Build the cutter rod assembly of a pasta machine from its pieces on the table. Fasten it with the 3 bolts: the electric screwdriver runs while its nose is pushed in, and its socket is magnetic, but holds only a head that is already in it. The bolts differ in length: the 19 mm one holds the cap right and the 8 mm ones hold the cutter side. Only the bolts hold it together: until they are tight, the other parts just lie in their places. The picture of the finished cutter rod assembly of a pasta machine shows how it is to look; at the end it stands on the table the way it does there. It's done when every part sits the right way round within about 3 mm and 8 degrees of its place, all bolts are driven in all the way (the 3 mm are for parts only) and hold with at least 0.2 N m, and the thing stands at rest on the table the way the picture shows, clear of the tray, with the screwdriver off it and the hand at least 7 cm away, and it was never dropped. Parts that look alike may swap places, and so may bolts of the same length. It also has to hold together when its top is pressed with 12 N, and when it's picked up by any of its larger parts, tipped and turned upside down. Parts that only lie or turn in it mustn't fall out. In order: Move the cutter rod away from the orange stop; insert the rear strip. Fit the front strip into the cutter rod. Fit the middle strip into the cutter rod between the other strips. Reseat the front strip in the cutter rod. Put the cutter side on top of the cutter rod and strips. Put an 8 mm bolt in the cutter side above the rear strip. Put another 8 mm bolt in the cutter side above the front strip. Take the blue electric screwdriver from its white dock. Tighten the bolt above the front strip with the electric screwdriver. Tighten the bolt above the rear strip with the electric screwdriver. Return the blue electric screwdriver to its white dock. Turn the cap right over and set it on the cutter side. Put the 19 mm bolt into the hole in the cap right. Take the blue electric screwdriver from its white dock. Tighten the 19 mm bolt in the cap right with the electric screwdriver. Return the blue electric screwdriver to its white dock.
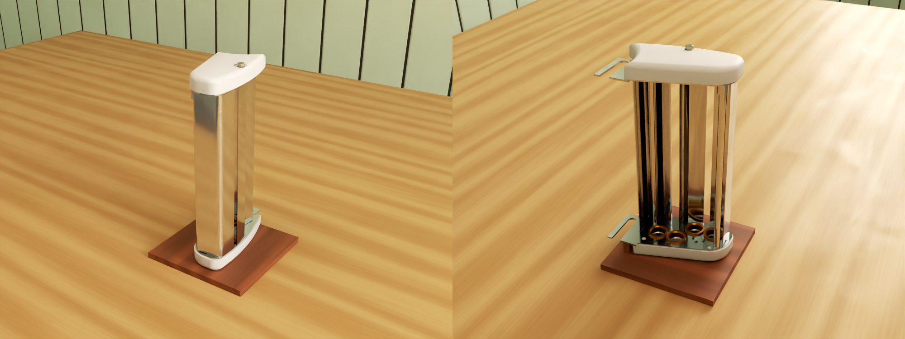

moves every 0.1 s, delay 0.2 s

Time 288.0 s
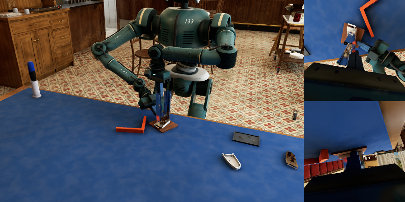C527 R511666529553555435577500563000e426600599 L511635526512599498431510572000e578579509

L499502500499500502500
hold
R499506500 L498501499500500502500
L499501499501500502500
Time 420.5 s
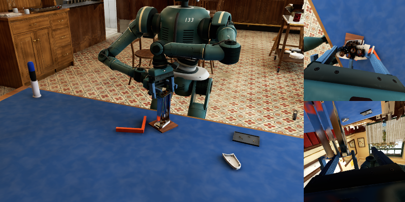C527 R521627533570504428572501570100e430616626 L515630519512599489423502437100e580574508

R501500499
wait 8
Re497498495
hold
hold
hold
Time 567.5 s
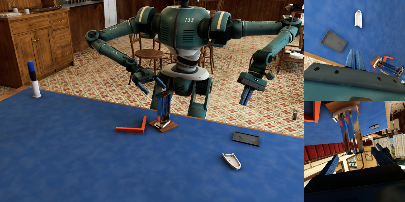C527 R505628532561533428576500565100e416587615 L595628496457584467410458510006e668557568

L462489514486526512500
L463489514485525512500
L463489514484525512500
L463489515484524512500
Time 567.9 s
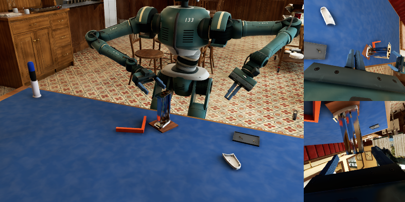C527 R505628532561533428576500565100e416587615 L578622502432568472430451551006e668559567

L463488515484524512500
L462487516483524513500
L462487517483523514500
L461487518483522515500
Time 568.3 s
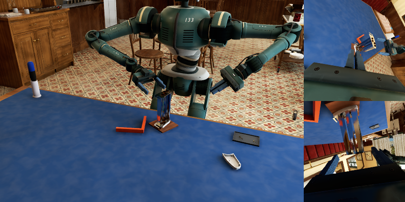C527 R505628532561533428576500565100e416587615 L561617508414548485462458582006e667565561

R504502496 L459487518483521515500
R511506487 L458489518484520515500
R517510479 L457493519484519516500
R520511476 L457500519486518516500
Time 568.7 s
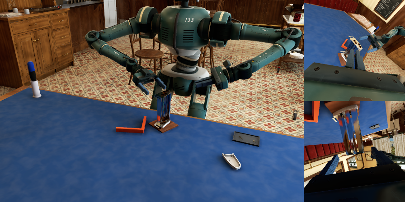C527 R507629530561533428576500565100e417588612 L544611516404527505498476597006e660567545

R520511476 L460507517488515514500
R519511477 L467515513491510510500
R518510479 L474519509494506507500
R514507483 L481518506
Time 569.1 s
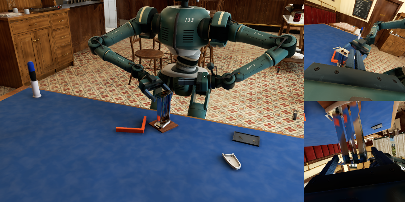C527 R516634519561533428576500565100e424594600 L527614524403510523523495597005e645574528

R509505488 L488513503
L495507501
R502500499
R500500500 L500500500
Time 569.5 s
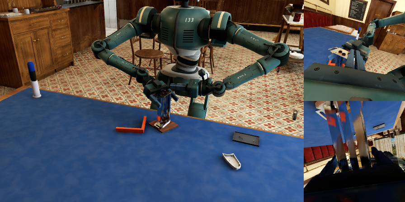C527 R520636514561532428576500565100e428596594 L521620525404508525525498597005e639580524

hold
hold
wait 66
L500502500500501501500
L500505500501501502500
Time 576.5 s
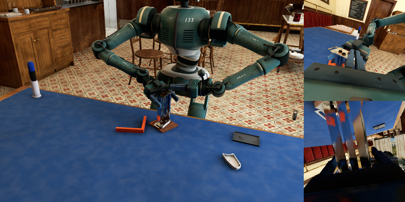C527 R520636514561533428576500565100e428596594 L521620525404508525525498597005e639580524

hold
hold
L499500501500501500500
hold
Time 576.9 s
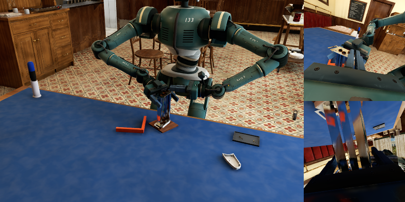C527 R520636514561533428576500565100e428596594 L521621525404506526526498597005e639581524

L500500500
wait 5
L500501500
L500501500501499500500
L500501500
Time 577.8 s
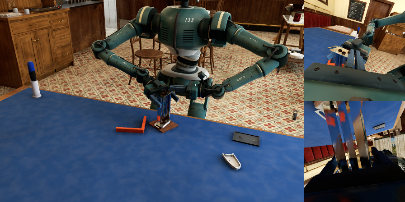C527 R520636514561533428576500565100e428596594 L521621525404506527527498596005e638581524

hold
hold
L500501500
L500502500
hold
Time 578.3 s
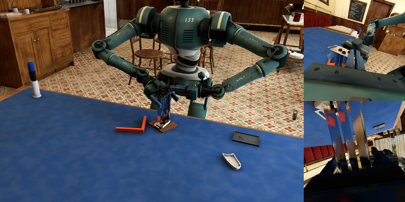C527 R520636514561533428576500565100e428596594 L521621525404506526526497597005e639582524

hold
hold
L500501500
L500501499
hold
